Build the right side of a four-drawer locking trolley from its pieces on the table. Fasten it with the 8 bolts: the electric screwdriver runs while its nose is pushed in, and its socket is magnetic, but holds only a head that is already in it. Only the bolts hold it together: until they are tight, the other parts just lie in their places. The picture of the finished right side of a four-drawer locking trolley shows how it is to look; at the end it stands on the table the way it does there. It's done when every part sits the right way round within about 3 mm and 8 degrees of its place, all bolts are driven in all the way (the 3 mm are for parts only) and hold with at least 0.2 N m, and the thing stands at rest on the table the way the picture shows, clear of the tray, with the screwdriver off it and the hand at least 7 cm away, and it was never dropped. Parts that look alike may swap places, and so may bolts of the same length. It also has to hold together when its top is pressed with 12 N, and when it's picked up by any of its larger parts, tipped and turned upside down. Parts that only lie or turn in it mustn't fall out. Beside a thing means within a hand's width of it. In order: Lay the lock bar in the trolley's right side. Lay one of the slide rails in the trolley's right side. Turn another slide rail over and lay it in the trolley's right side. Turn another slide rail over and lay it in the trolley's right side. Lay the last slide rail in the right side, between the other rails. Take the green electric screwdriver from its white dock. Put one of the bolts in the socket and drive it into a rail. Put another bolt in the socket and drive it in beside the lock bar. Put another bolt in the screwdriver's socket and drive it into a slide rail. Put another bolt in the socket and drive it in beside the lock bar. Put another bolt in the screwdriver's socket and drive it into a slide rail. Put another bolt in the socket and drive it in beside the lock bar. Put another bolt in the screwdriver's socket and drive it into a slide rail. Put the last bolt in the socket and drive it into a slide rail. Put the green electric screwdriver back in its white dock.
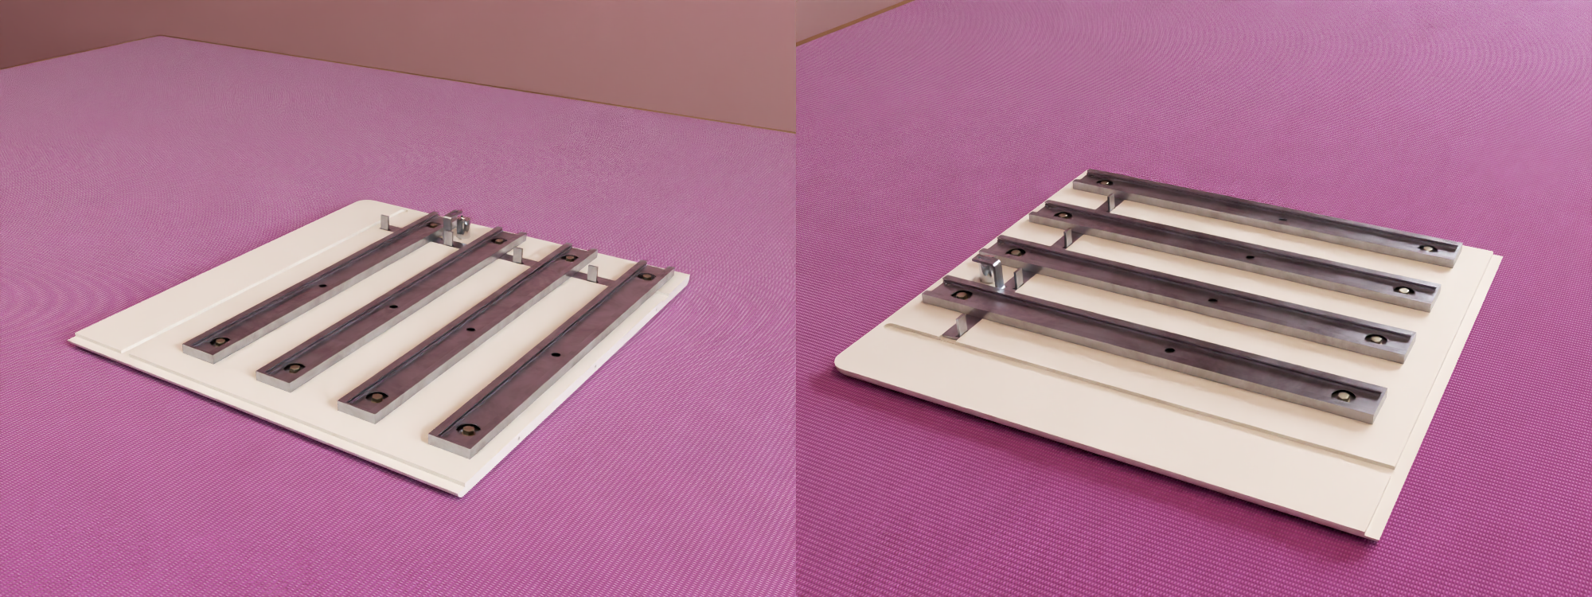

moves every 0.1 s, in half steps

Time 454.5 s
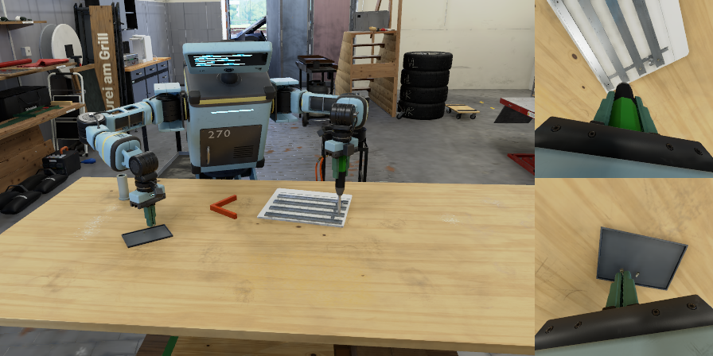C520 R399661578500600501441501419002e342588627 L560628601500600500583500555033e586582673

hold
hold
hold
hold
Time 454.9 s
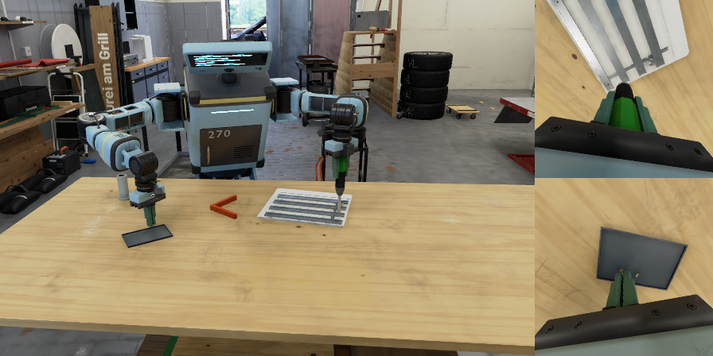C520 R399661578500600501441501419002e342588627 L560628601500600500583500555033e586582673

hold
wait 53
R503500499
R510496502501496496500 L500502500
R525488503501492492500e503490497 L501492498
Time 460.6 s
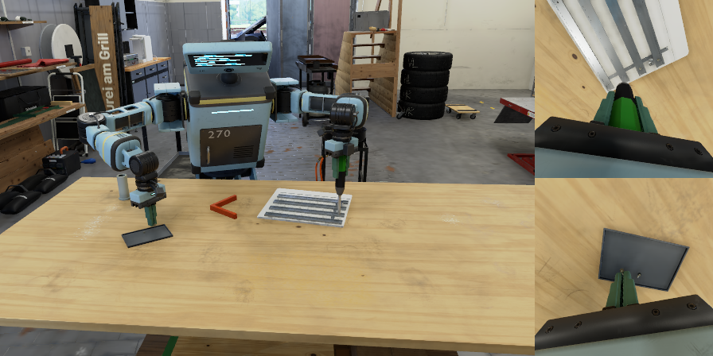C520 R401660578502600501442502418002e342588627 L560628601500600500584500555033e586582673

R549478507500484487500 L497474497
R573468509500476481500 L489456496499500504500
R591460512501470473500 L468442495498500510500
R600454513500468470500 L448448492497500514500
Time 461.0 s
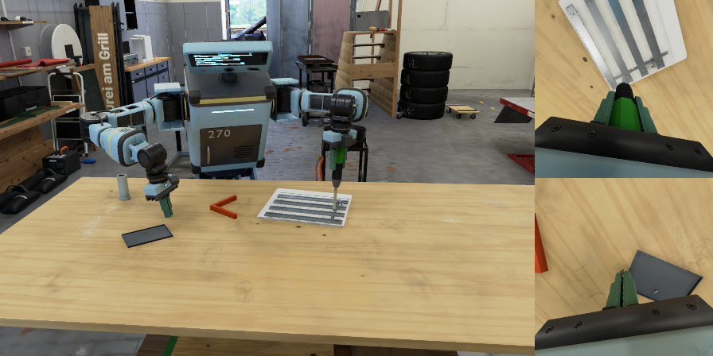C520 R415654580515599503457509410002e345587624 L557620600496600500583503555033e585579672

R604456512496466469500 L424462487497500520500
R604462512495466466500e528500480 L407474486495500526500e484500479
R608474513495466466500 L398480487496500528500
R612486515493468468500 L395478485495500530500
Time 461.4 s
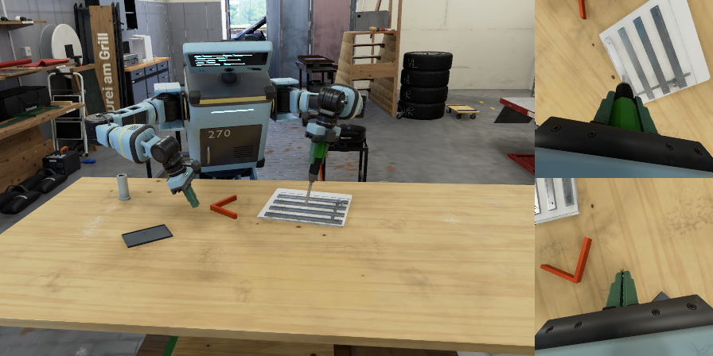C520 R438645582537593506484513402002e352587620 L539614597479598497581519555033e581579667

R614504514491470467500 L395478485495500532500e480510478
R610514512489470466500 L395478485494500530500
R598516510487474470500 L393476485494500530500
R584514509488478474500 L395478483495500530500
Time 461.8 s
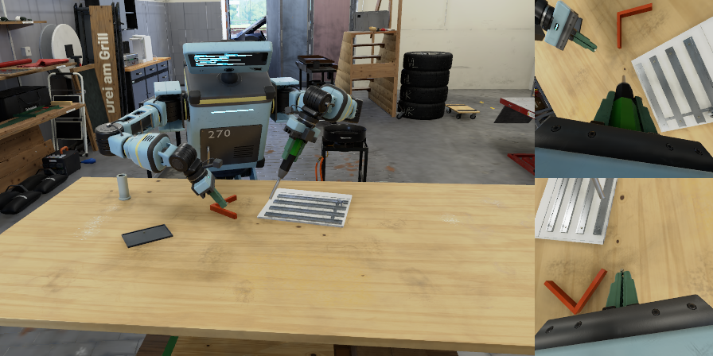C520 R463647586557581510510505401002e362595615 L512609593455589493574541553033e576582662

R559510507492486482500 L407488486497500526500e475514476
R535504502494492487500e517510495 L421500489497500520500
R516500502 L443510492498500512500
L464512493497500508500
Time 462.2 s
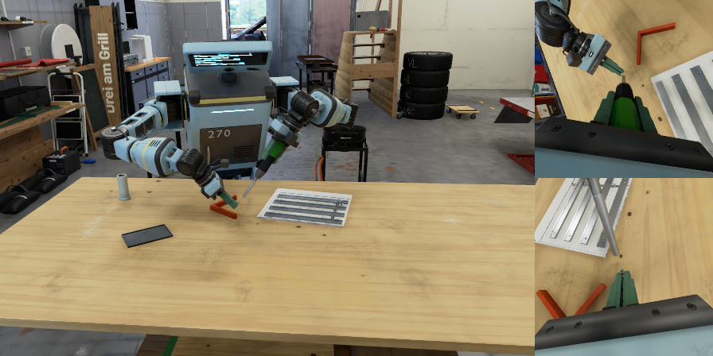C520 R471648586563577511516500401002e366598614 L497610591444583491568551552033e571585657

L482514496
L490508498
L496504501
hold
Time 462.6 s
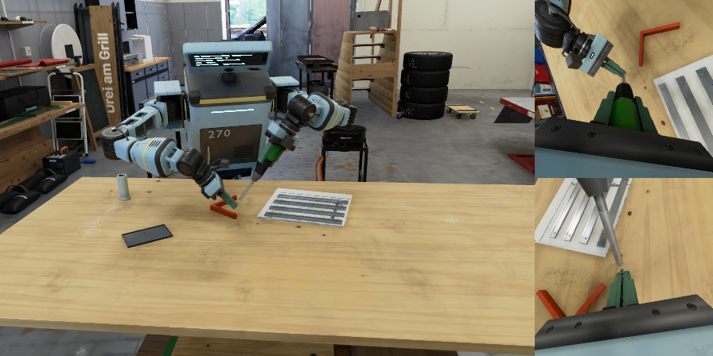C520 R470648586563577511516500401002e366598614 L495612590443582491567552552033e570587656

hold
hold
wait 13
L497502501
L494506500
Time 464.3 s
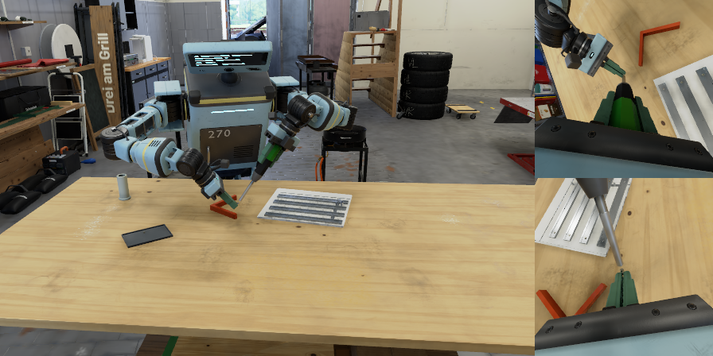C520 R470648586563577511516500401002e366598614 L495612591443582491567552552033e570587656

R500498500 L491508501
L494506500
L496506501
L496506499
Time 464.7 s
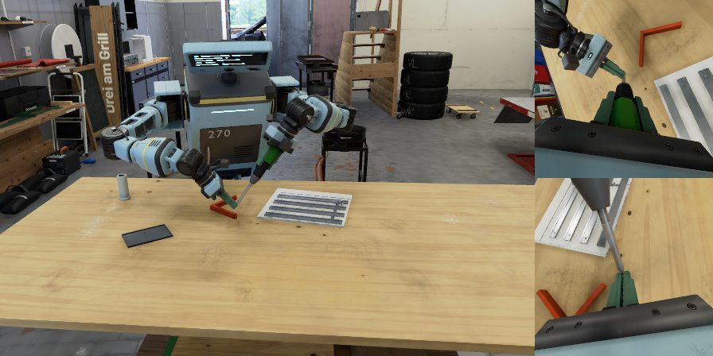C520 R470648586563577511516501401002e366598614 L493614590443582491567552552033e569588656

L498504499514480503500
L498502499531454507500
L498502499542440509500
L498500499544436507500
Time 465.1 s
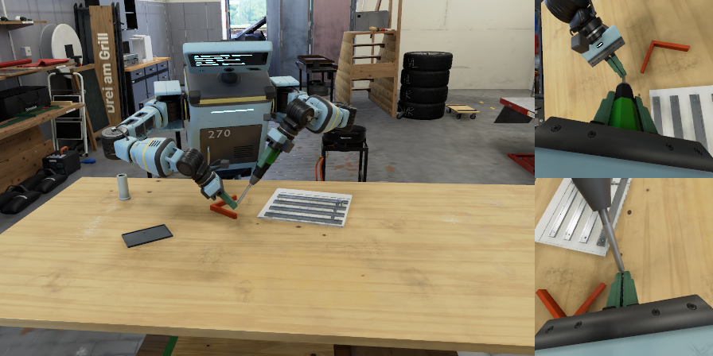C520 R470649586562578511516501401002e366598614 L493615590443582491542539582033e569588656

L498500499544436507500
L497500501544436507500e504486501
L499500502544436507500
L500498500544436507500
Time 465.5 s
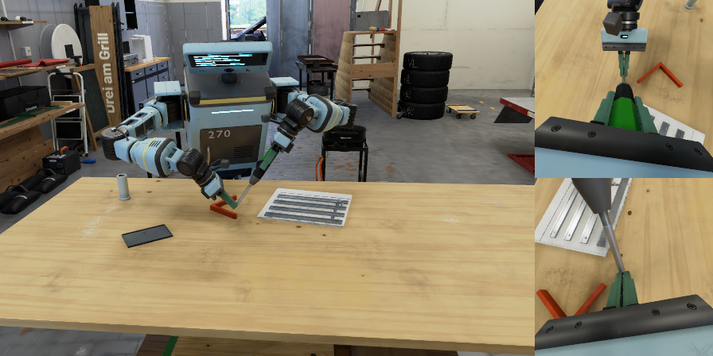C520 R470648586563577511516501401001e366598614 L493615590443582490495508600033e570586656

L498498499524466504500
L498500499496508499500
L500498500486520497500
L502496501492512499500
